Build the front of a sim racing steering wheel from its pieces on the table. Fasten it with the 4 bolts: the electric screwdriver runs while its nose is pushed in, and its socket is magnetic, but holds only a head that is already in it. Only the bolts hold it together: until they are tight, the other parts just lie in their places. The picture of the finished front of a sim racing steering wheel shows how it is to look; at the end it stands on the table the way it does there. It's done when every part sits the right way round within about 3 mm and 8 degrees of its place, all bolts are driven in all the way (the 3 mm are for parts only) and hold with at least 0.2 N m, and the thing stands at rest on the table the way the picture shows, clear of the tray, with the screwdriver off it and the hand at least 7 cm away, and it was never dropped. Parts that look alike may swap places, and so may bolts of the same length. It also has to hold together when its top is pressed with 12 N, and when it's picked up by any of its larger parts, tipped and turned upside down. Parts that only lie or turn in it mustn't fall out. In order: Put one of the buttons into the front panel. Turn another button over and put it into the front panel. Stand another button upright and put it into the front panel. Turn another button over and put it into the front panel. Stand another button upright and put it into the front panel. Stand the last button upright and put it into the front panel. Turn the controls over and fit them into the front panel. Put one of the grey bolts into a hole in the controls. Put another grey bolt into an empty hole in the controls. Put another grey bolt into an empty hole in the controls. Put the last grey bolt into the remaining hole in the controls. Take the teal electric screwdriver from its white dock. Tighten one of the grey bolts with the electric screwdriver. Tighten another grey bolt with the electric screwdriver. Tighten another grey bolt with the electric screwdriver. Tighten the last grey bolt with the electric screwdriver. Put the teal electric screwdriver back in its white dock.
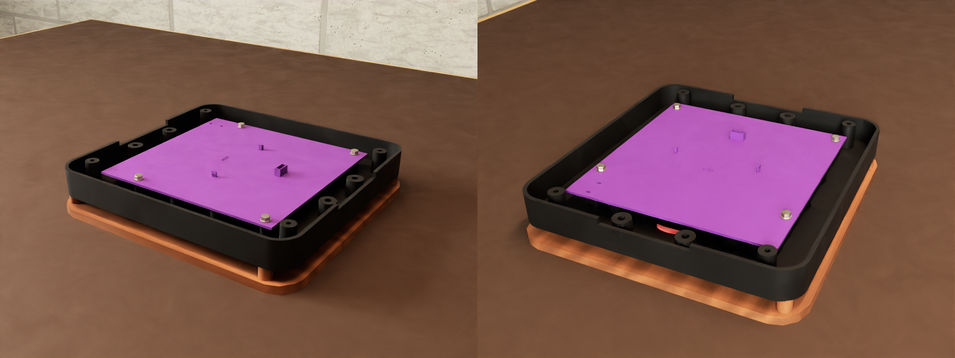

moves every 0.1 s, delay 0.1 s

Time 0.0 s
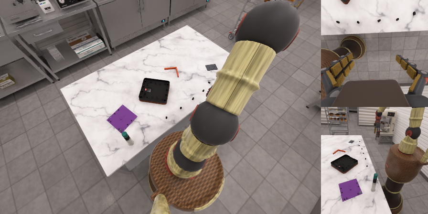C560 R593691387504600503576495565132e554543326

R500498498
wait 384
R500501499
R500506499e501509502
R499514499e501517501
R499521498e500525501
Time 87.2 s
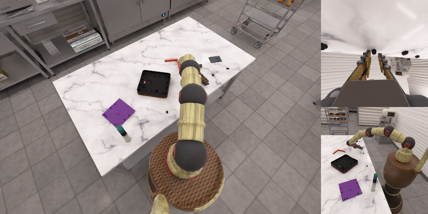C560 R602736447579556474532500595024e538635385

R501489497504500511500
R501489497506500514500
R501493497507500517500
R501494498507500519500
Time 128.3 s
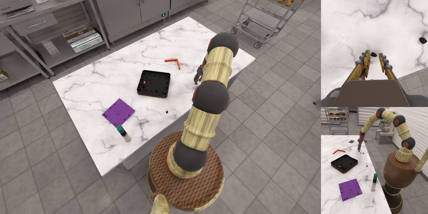C560 R580733447500598518596495528030e558586367

R498497499500520500500
R498496499500520500500
R499496499500521500500
R498497499500521499500
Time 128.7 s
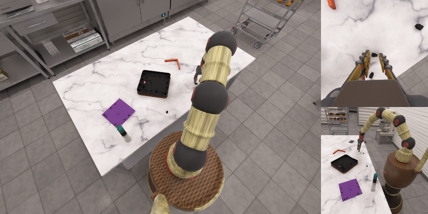C560 R579732447505598517600495499030e556585367

R498497499500521499500
R498497499500520500500
R499497499500520500500
R499498499500520500500
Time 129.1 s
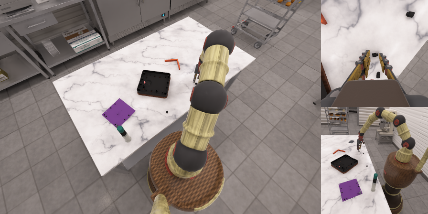C560 R578732447510598515595494471030e553584368

R498498499500521500500
R497498499500521500500
R497497499500521500500
R498497499500520500500
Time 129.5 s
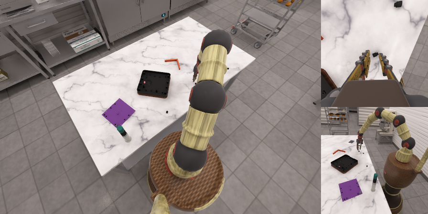C560 R577732447513598512585495448030e551585368

R499497499500520500500
R499498499500520500500
R498498499500521500500
R498497500501521499500
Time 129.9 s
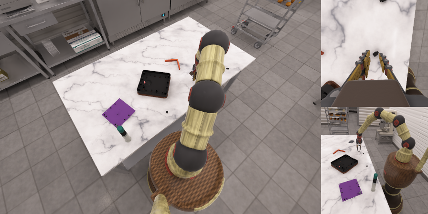C560 R576732448516598507567494426030e550586369

R497498499500521499500
R497498499500520500500
R497498499500520500500
R498497499501520500500
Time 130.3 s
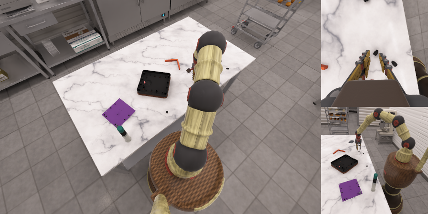C560 R575732448518598502543494410030e548587371

R498498498500521500500
R498498498500521500500
R498499499500520500500
R498499499500519500500
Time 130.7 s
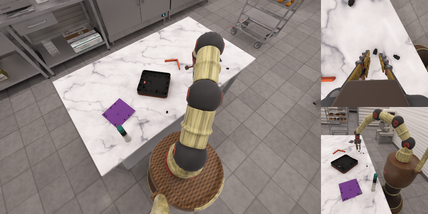C560 R574731449518598497511495401030e547589372

R498502499500517500500
R499505499500514500500
R499507498500509500500
R500506499
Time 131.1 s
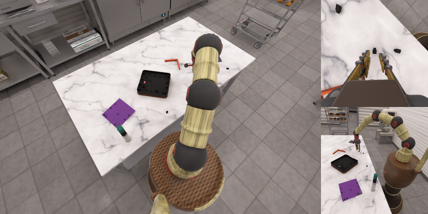C560 R573733449516598492488494401030e547592374

R500504499
hold
hold
hold
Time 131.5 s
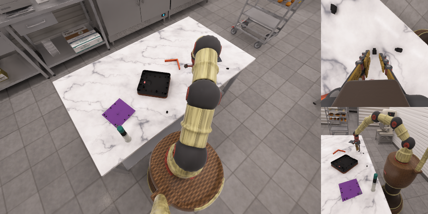C560 R573735449516598492484494401030e547594374

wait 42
R500499498
R500501498
R500504498501500500500
R500507499
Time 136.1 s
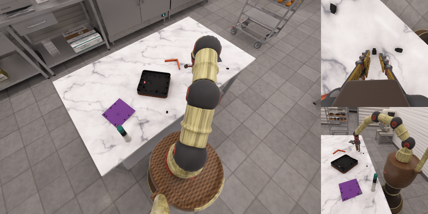C560 R573736449516598492484494401030e547594374

R500509498
R499508499501500500479
R499506499
R500503499
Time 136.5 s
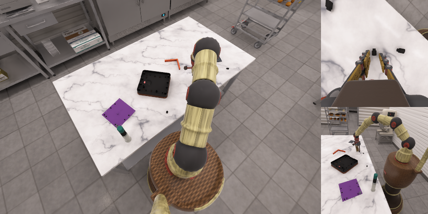C560 R573740449516598492484495401030e547597375

hold
hold
hold
hold
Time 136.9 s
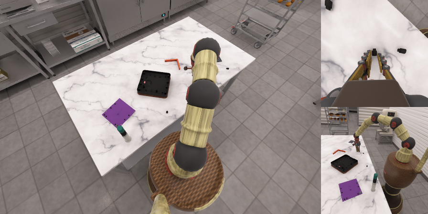C560 R573741449516599493484496401017e547597375

hold
hold
hold
hold
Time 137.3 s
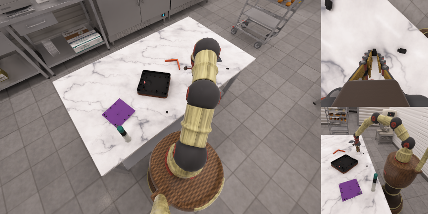C560 R573741449516599493484496401016e547597375

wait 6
R500497498
R500494498500499501500
R498489499500499504500
R496485500501500507500
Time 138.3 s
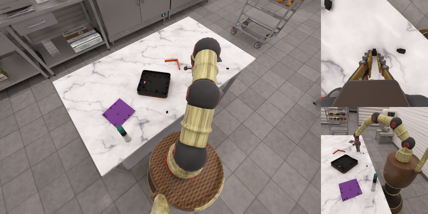C560 R573740449515599493485496401015e547597375

R494485498502501512500
R491488497503500516500
R489489498503500519500
R487490499503500521500
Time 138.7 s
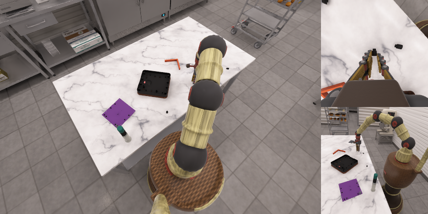C560 R570735449498600496486496401015e551593373

R487492498504500521500
R486494497504500521500
R485494497504500521500
R484495498504500521500
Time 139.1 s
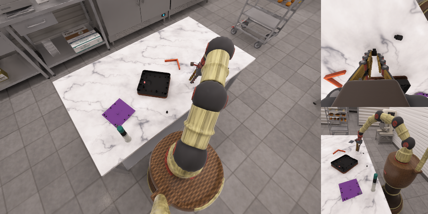C560 R564733448474597500487496401015e558593371

R484494499504500521500
R485495498504500521500
R486496498504501521500
R486498497504501521500
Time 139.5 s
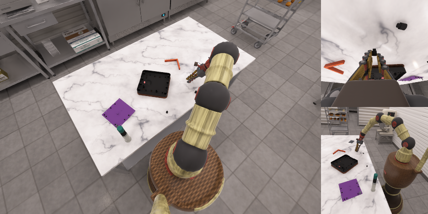C560 R557730448446584505488498401015e565598370

R485500497504500521500
R484500497504500520500
R484500498504500520500
R485500497504501521500
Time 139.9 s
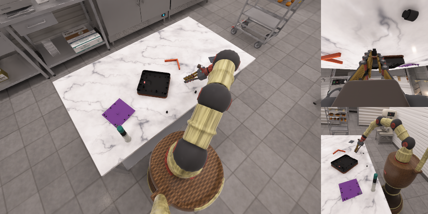C560 R550730448425566508488499401015e571608371

R487502497504500521500
R489505496504500520500
R492507497503500516500
R494509497502501512500
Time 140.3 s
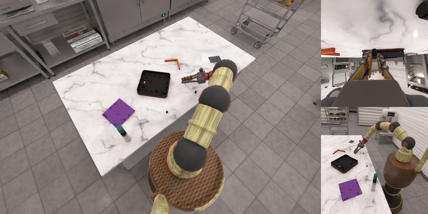C560 R546731447410543511488501401015e576622372

R495507498502501507500
R497506498
R499502499
hold
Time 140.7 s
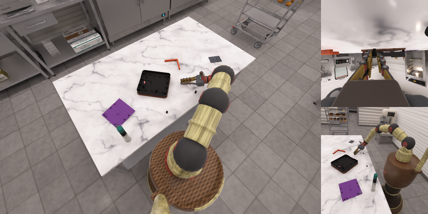C560 R544734447407535512487502401015e577632372

hold
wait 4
R500500499
R500501499
R500502498
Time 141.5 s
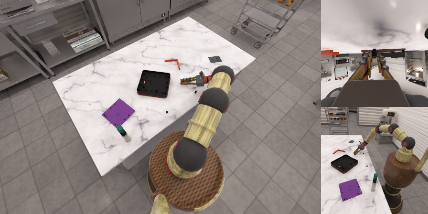C560 R544734447407535512487502401015e577633372

R501501499500500500500
R501500499
R500498499
hold
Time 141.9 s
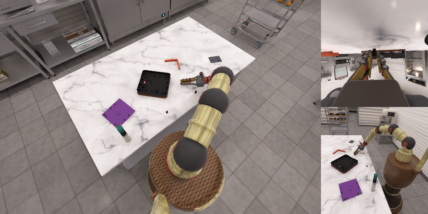C560 R544735447407535512488501401015e577634372

hold
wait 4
R500498499500500500515
hold
hold
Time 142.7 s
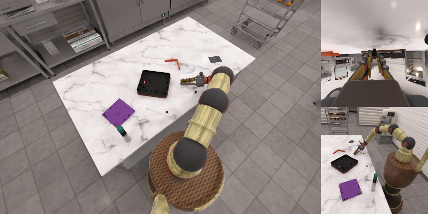C560 R544735447407535512488501401015e577634372

hold
R500497498
hold
hold
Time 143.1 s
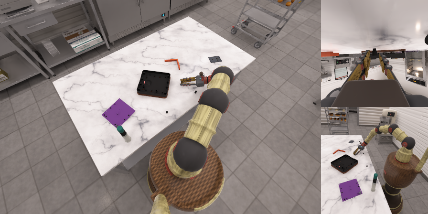C560 R544735447407535512488501401030e577634372

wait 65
R500498499500500499500
R499498499500500497500
R499498498499500494500
R498498498498500489500
